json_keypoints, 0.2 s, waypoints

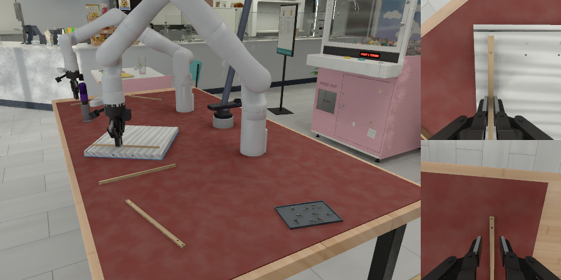R 578 -737 58, 0 1 -100, 8 -100 -1, 30. L 521 121 59, 0 0 -100, -55 -83 0, 8. Camera 730 1251 489, -44 -82 -36, -88 47 0
{"right": {"points": [577.7, -737.7, 177.7, 575.7, -712.1, 57.9, 579.8, -761.6, 57.6]}, "left": {"points": [521.4, 121.3, 178.8, 513.6, 109.6, 58.8, 528.9, 133.0, 58.8]}}

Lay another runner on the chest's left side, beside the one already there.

{"right": {"points": [576.5, -737.9, 175.7, 574.8, -712.6, 55.8, 578.9, -762.1, 55.6]}, "left": {"points": [521.5, 121.2, 178.8, 515.8, 112.8, 58.9, 526.8, 129.5, 58.8]}}
